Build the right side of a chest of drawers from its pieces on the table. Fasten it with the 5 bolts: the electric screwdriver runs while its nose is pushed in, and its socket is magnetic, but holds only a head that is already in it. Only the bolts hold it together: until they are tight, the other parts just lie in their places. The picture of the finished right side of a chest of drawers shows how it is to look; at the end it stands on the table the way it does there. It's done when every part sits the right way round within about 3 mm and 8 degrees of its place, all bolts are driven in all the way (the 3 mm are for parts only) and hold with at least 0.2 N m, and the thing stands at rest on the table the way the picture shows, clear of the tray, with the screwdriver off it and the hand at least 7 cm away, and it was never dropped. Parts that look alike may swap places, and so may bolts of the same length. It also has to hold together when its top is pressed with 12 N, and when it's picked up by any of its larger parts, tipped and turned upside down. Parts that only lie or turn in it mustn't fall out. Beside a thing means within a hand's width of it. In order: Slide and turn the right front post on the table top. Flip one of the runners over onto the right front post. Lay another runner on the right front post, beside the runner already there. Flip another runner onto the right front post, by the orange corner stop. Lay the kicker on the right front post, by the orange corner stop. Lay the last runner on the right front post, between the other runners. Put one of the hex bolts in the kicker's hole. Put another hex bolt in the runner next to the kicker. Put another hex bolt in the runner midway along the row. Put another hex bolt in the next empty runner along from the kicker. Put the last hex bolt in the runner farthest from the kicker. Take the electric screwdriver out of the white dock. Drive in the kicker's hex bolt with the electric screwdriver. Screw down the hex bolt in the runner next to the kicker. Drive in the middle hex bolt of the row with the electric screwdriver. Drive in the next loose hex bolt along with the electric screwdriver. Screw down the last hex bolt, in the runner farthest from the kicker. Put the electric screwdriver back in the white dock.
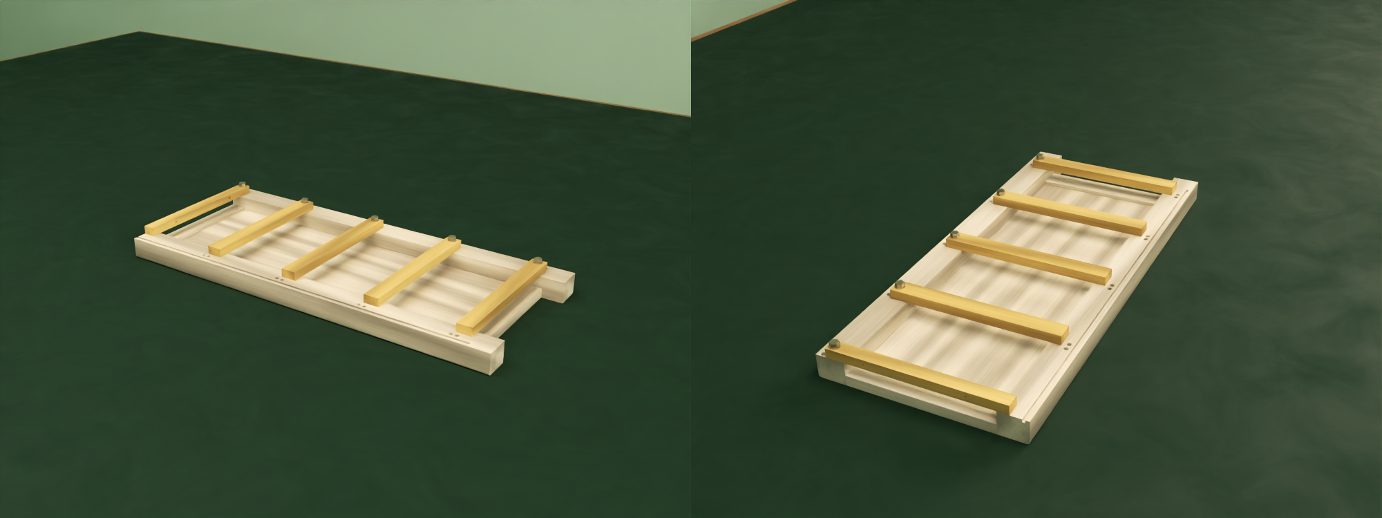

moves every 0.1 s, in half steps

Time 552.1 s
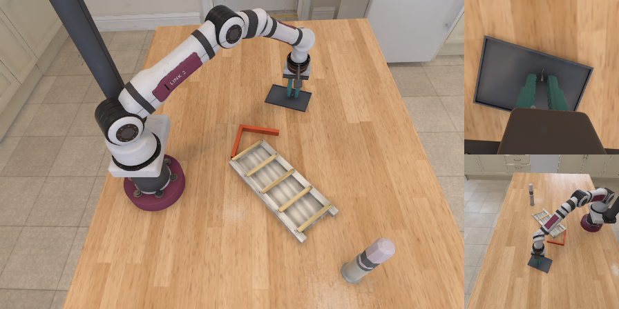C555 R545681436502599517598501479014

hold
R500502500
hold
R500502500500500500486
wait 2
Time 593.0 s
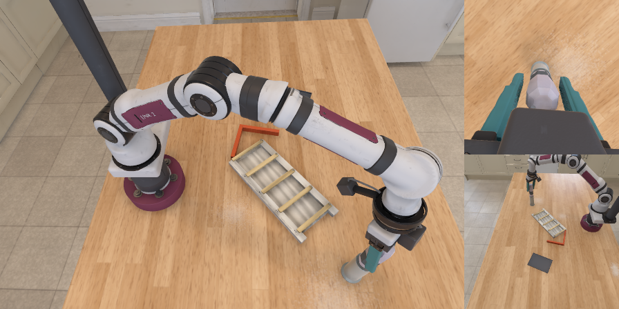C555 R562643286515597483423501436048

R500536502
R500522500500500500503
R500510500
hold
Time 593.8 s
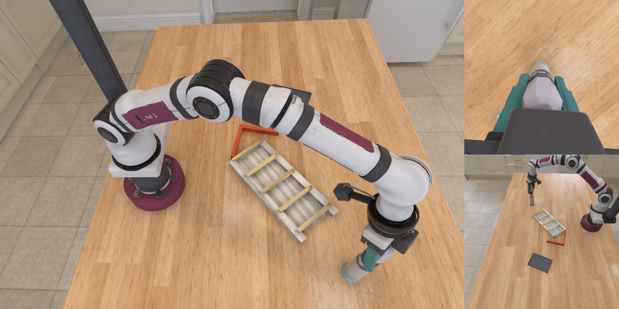C555 R562648286515597483423501436033

R500500500500500500490
R500500502500500500490
R500500502500500500490
hold
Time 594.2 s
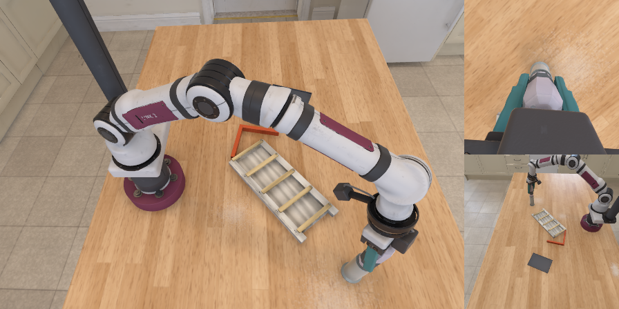C555 R562648286515597483423500436033

hold
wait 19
R500490500
R500478500500500500500
R500458500
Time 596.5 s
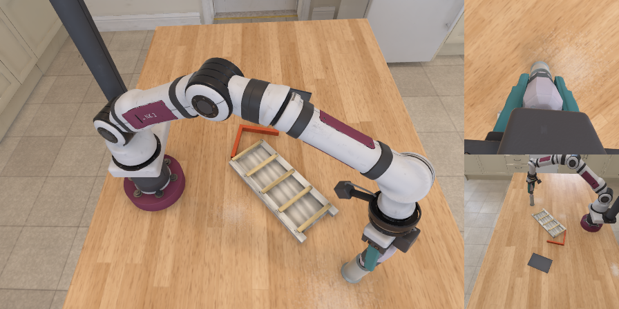C555 R562646286515597483423500436033

R500444500
R500438500
R500438498
R500436498
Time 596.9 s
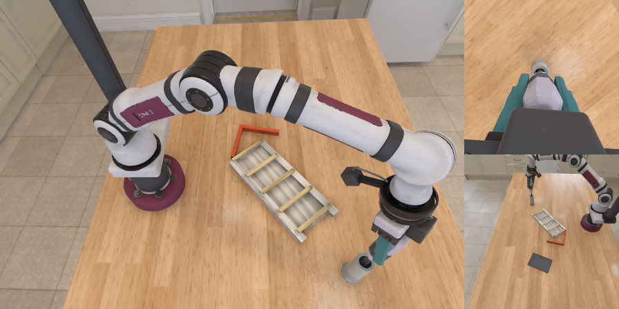C555 R562635286515597483423500436033

R500436498
R500440498
R500444500
R496442514
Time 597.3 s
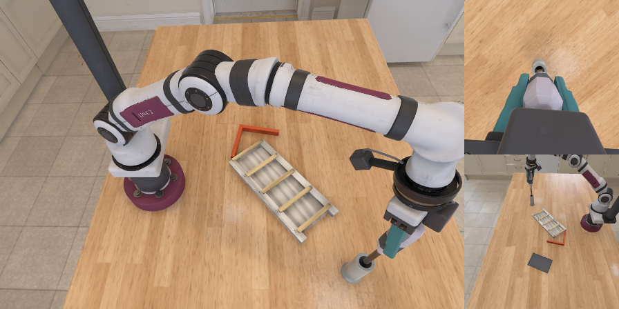C555 R562621286515597483423500436032

R492440532
R484458558500496502500
R476482580498494506500
R471498596498492506500
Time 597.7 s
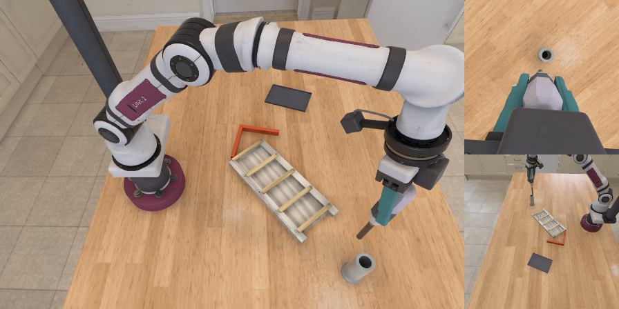C555 R558614299514597481425498434033

R469504602500490506500
R467508602502488506500
R465510600502486506500
R463510600502486504500
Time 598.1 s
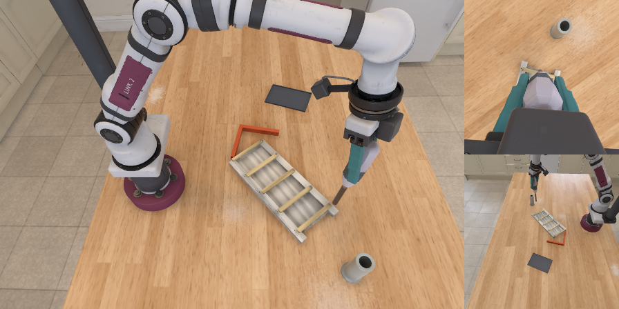C555 R552615317513598482430496428033

R461512600502484504500
R457514598500484504500
R453516596500482502500
R451518596502482502500
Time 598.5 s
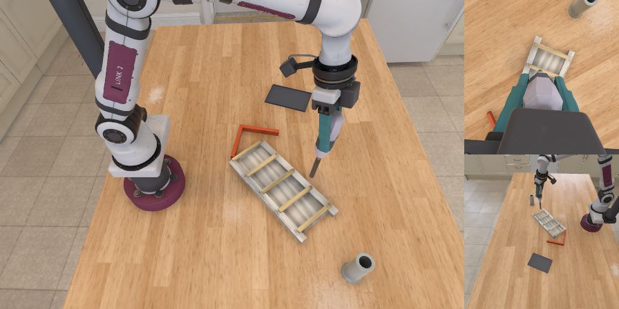C555 R542619339514598483441494420033

R451518596502482502500
R451516596502480500500
R449516596504478498500
R447518596504478498500
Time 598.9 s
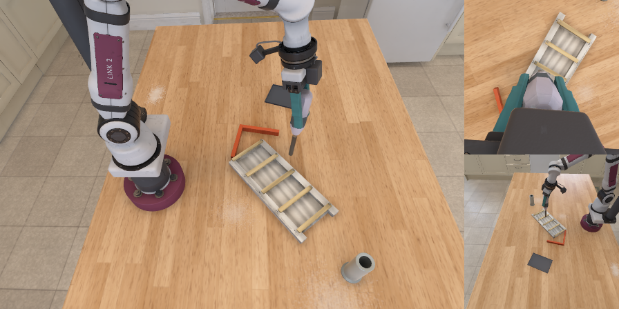C555 R532623359518597486453496412033

R443520592504478498500
R441522590504480498500
R441526586506480498500
R446534574506484500500
